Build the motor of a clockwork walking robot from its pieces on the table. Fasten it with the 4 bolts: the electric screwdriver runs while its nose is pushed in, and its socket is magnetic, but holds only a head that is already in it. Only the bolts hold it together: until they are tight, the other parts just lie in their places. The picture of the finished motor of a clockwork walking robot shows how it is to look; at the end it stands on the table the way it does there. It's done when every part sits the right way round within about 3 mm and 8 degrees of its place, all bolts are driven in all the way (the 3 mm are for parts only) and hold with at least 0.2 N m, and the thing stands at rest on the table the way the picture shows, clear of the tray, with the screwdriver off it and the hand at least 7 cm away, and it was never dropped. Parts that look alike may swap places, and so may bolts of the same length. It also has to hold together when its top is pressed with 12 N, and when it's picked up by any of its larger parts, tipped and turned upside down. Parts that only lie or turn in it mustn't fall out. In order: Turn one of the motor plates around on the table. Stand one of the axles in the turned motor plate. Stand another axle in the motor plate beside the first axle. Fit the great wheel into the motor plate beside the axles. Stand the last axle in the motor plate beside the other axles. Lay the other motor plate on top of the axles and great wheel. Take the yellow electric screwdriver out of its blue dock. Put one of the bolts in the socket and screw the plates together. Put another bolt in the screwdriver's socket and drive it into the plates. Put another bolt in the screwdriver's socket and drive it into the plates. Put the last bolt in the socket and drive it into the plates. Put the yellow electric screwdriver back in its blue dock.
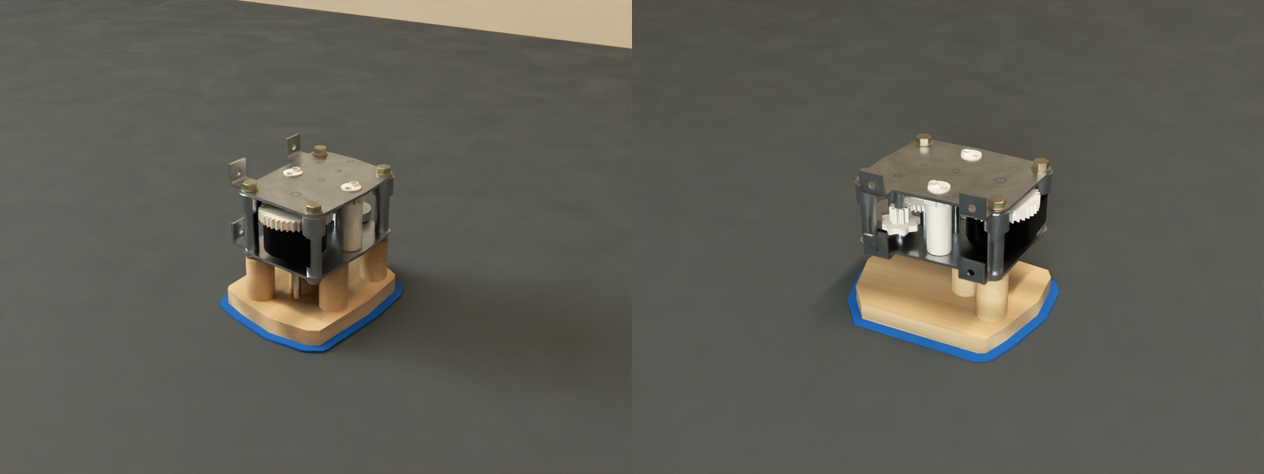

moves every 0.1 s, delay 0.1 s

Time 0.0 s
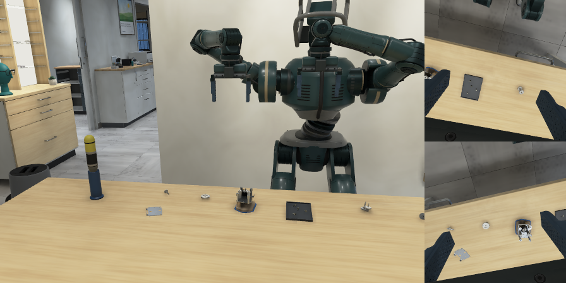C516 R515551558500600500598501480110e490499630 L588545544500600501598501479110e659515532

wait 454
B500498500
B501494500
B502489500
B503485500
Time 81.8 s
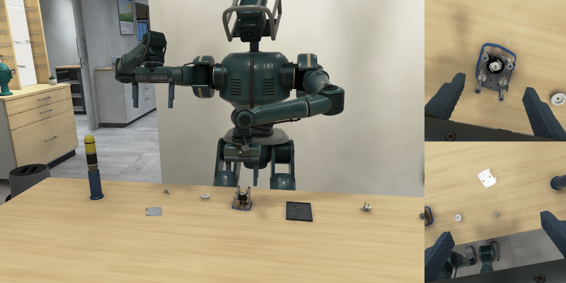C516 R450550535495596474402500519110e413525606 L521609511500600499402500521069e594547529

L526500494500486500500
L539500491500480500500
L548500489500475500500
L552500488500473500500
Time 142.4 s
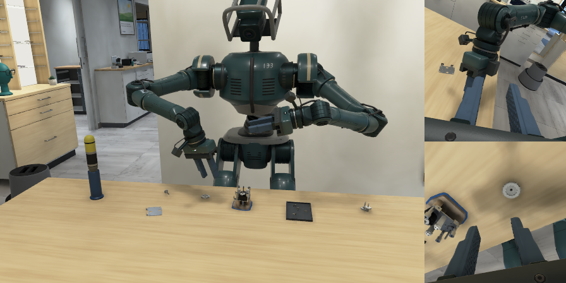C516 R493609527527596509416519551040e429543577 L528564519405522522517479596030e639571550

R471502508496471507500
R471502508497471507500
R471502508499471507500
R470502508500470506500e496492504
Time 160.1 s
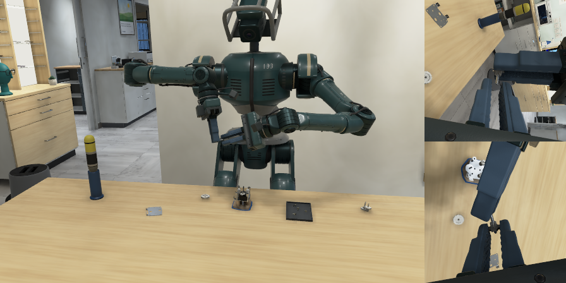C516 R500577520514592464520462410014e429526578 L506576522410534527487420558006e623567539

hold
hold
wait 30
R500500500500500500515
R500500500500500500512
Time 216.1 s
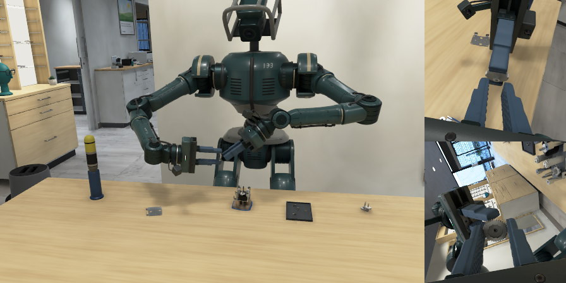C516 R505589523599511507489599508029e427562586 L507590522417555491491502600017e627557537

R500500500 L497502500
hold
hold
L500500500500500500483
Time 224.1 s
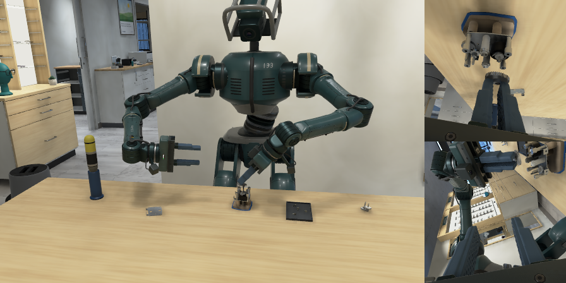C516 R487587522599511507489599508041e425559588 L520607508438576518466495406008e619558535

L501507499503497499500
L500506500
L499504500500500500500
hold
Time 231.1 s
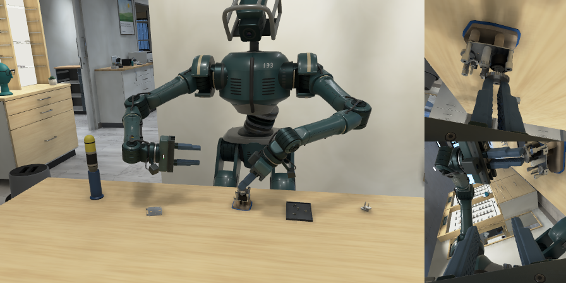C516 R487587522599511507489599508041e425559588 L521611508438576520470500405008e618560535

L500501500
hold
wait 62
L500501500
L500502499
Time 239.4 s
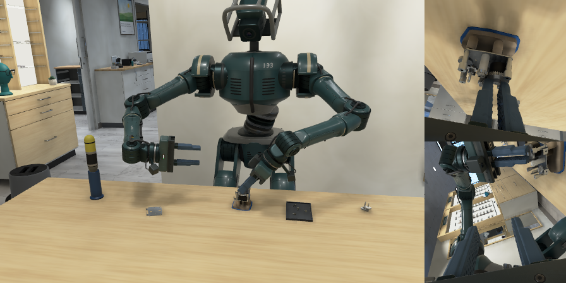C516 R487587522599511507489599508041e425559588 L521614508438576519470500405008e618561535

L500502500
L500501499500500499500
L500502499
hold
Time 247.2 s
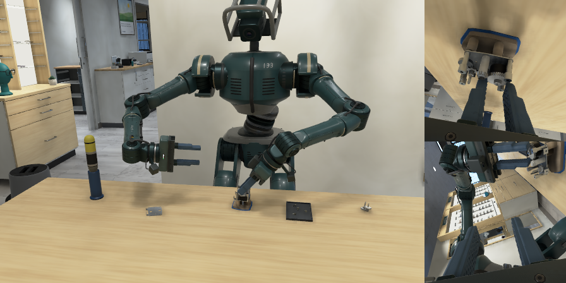C516 R487587522599511507489599508041e425559588 L521614508439576520470500405013e617561535

hold
hold
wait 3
L500499500
L500496500
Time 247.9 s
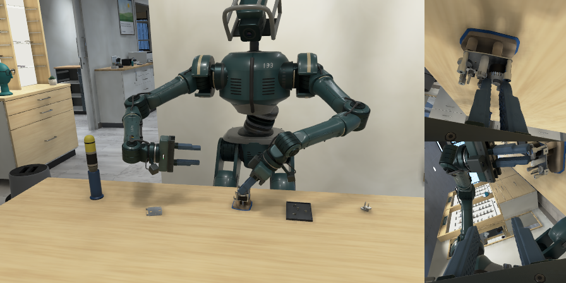C516 R487587522599511507489599508041e425559588 L521614508439576520470500405012e617561535

L500492500
L502488499
L504483498
L504481498500500500516
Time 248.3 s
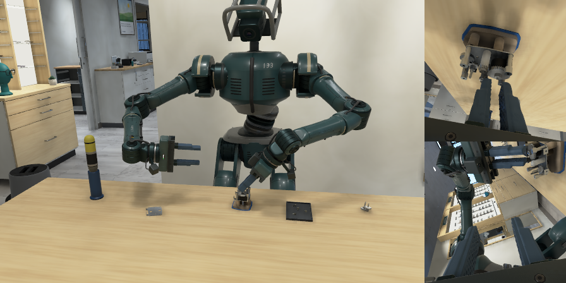C516 R487587522599511507489599508041e425559588 L521611508439577520470500405012e618560535

L503485499
L502491499
hold
hold
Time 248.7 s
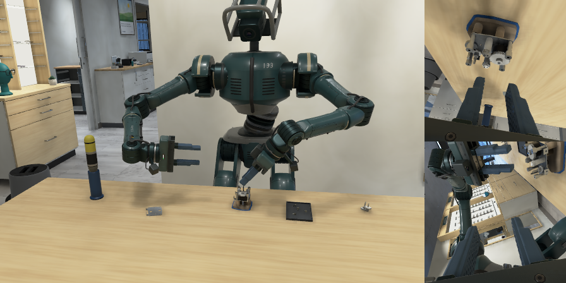C516 R487587522599511507489599508041e425559588 L522605507439577520470500405028e620557534

hold
hold
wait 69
L503500500499501500512
L509500499498502499500
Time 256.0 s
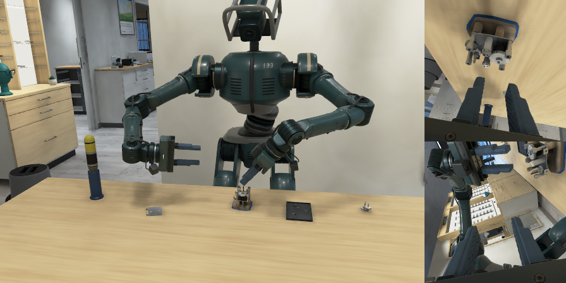C516 R487587522599511507489599508041e425559588 L523605507439577520469500405029e620557534

L520501498495504498500
L534501497492507497500
L546501496489509495500
L550501496488511494500
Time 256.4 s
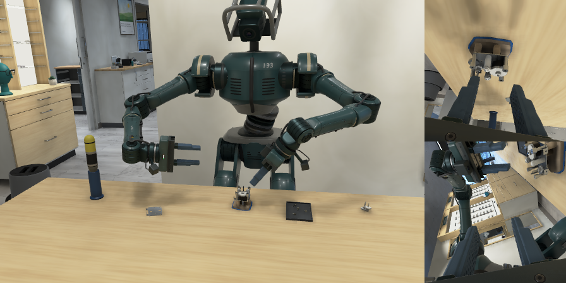C516 R487587522599511507489599508041e425559588 L536605505444581516461491409040e629555537

L552501496488512494500
L553501495489512494500
L554501495489512493500
L554501496490513493500
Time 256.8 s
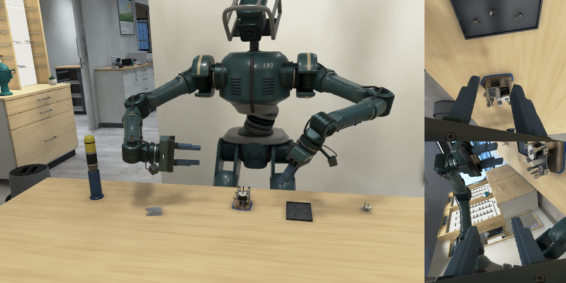C516 R487587522599511507489599508041e425559588 L559606503454588510444480420040e643551543

L554502495490513493500
L553502495490513493500
L554502495491513492500
L554502495491513492500
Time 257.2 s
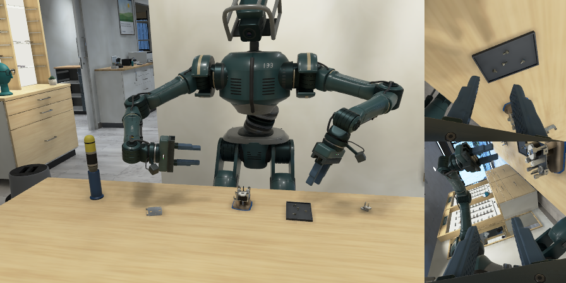C516 R487587522599511507489599508041e425559588 L582606501465594504427476436040e653547551

L554501495491513492500
L553501496492513492500
L552501496493513491500
L549503496493513492500
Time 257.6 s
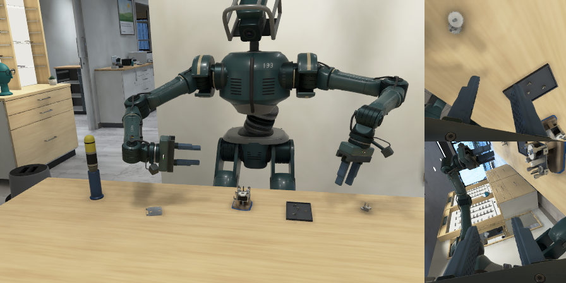C516 R487587522599511507489599508041e425559588 L605607498476597498414478454040e661544560

L542504496494511493500
L531507496496508494500
L520510497498505496500
L509513498499503498500
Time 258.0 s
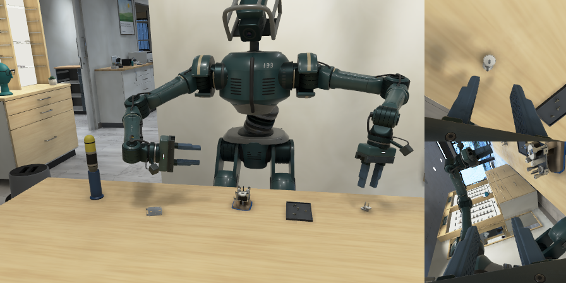C516 R487587522599511507489599508041e425559588 L618609496484598494407483466040e664543564

L502513499
L499510499
L499506500
hold
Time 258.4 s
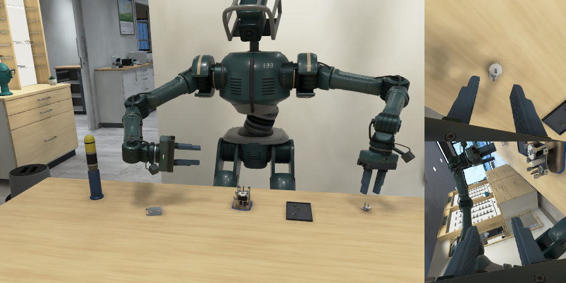C516 R487587522599511507489599508041e425559588 L619614496484599494407483468040e663545563

hold
hold
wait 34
L500501500500500500495
L500504499
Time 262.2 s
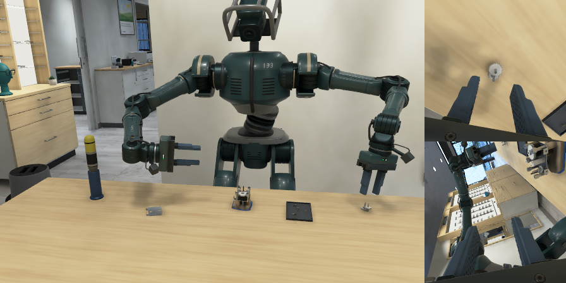C516 R487587522599511507489599508041e425559588 L619614496484599494407483468038e663545563

L499508499500500500495
L498512500
L498515500500501499495
L498516499
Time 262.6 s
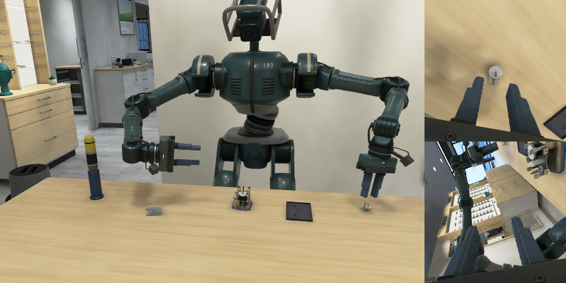C516 R487587522599511507489599508041e425559588 L618617496484599494407483468030e663546563

L498514499500500500495
L498510499
L499506499500500500495
L500504500
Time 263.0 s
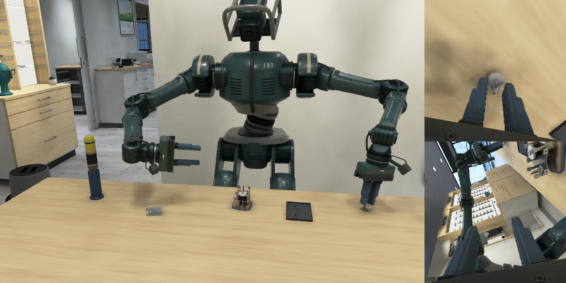C516 R487587522599511507489599508041e425559588 L617623495485599494407484468016e661548561

L500502500
hold
L499500500500500500495
hold
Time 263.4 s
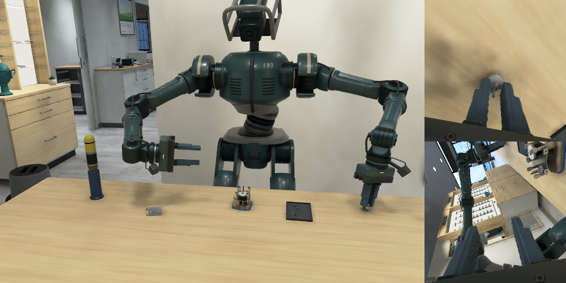C516 R487587522599511507489599508041e425559588 L617624495485599494406484468011e661548561

L500500500500500500497
hold
L500500500500500500497
hold
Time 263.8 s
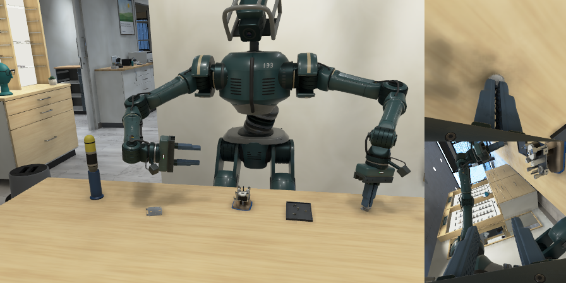C516 R487587522599511507489599508041e425559588 L617624495485599494406484469004e661548561

hold
L500500500500500500505
hold
hold
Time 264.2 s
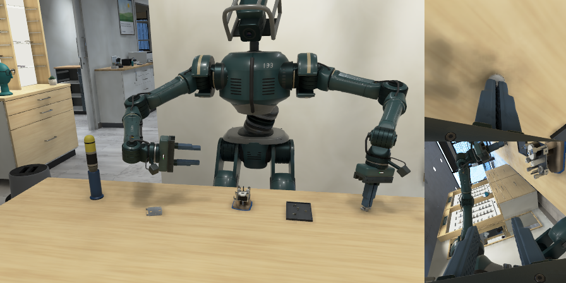C516 R487587522599511507489599508041e425559588 L617624495485599494406484468003e661548561

hold
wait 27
R500500500500500500503
R501500500497500500500 L500498500
R503500500492501500496 L500496500
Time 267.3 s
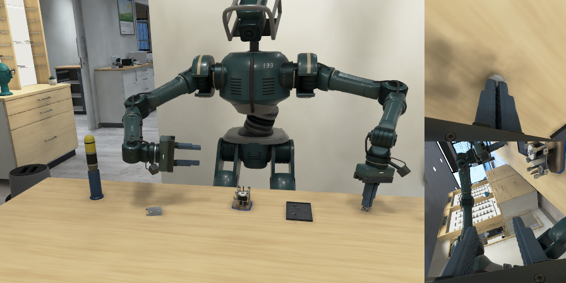C516 R488587522599511507489599508044e425559588 L617624495485599494406484469003e661548561

R506500501484502501500 L499491500
R510500502476503502500 L497487501500501501500
R512499503470503503500 L489484503499505503500
R512499503467502504500 L478483505499511507500
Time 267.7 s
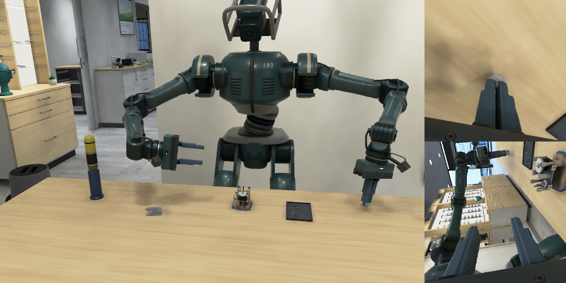C516 R491587522599514501486597481040e423559591 L616620496484599494406483470003e661547561

R513499502466501505500 L466483508498516510500e500495498
R513499502466501506500e493499512 L457484509497519513500
R513499502466501507500 L453484510495521514500
R513498502466500508500 L451484512494521515500
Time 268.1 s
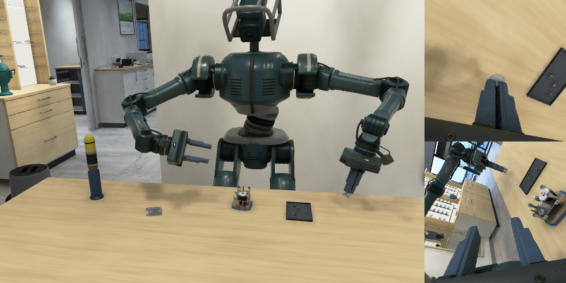C516 R496587523597521490478574437040e420560597 L601613499468595496406468494003e662546561

R513499502467500509500 L451484512493521515500
R513499502468499509500 L452484511493520516500
R512499502468498510500 L453484511492519516500
R512499502468498511500 L453483511490519516500
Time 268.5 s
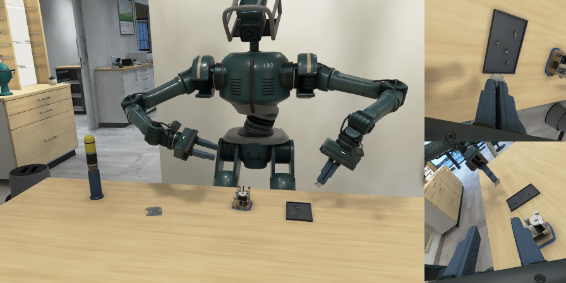C516 R502587524594527480471532410040e418561602 L580606504447585501418448526003e660548559

R512499503469498512500 L453483511488518516500
R513499503470498513500 L452483511488517516500
R514500500475498511500e499497499 L453483511487516516500
R515502499482498508500 L454483511486516516500
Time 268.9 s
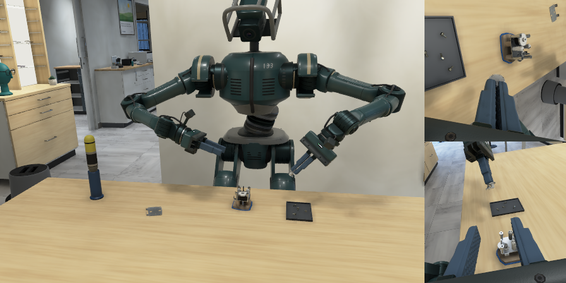C516 R508587524589533468474480406040e418561604 L557598510427568504446439557003e655553555

R515503498488498506500 L454483511486515517500
R515505496494499503500 L454483512485514517500
R512505495498500501500 L455484511484512517500
R508504497 L457484510484511516500
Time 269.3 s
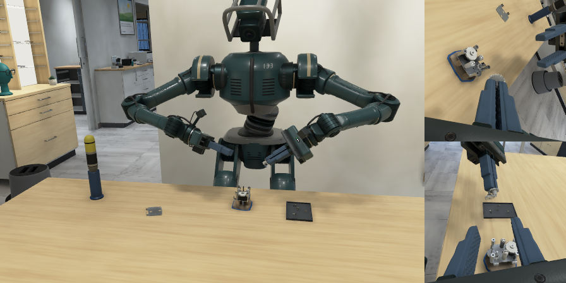C516 R514588523588534466477467408040e419561601 L540591514415552508472443577003e650559552

R505502499 L465487508487508513500e483514493
L476491506491505509500
L487495503495503505500
L495498501
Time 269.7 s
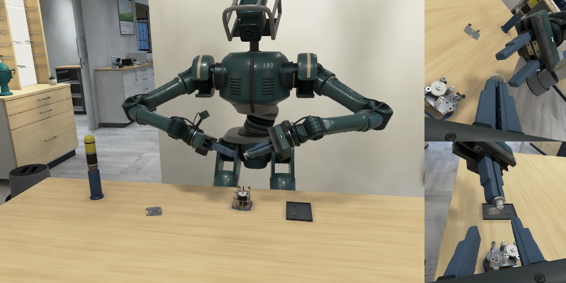C516 R516589523588534466477467408040e420562599 L527586518408538510490454588003e642566549

hold
hold
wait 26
R500500500500500500488
R501501499
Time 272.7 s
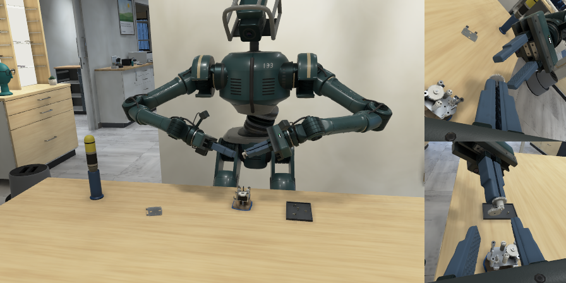C516 R515589523588534466477467408040e420562599 L526586518408538510490454588003e642566549

R503501498
R506502497
R510504496
R512505496
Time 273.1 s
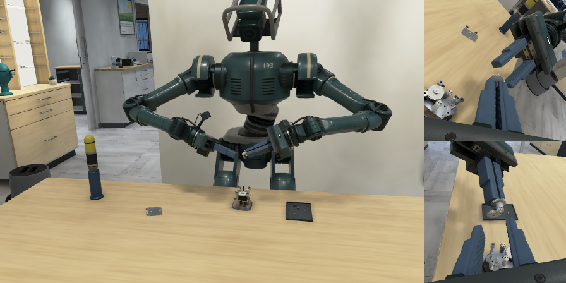C516 R518590521588534466477467408028e421563597 L526586518408538510490454588003e642566549

R511504496
R509503497
R507503498501500500500
R504502498
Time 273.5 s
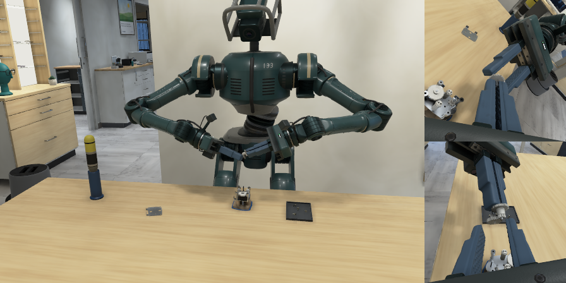C516 R522592520588534466477468408028e424564594 L526586518408538510490454588003e642566549

R502501498
hold
R501500500
R500500500500500500472
hold
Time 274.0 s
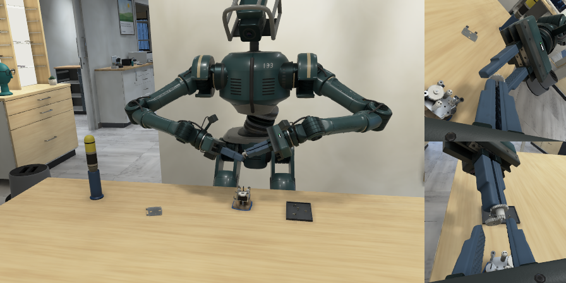C516 R523592519588534466477468408028e424564593 L526586518408538510490454588003e642566549

R500500500
hold
hold
hold
hold
hold
hold
hold
R500500500
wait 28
L500500500500500500515
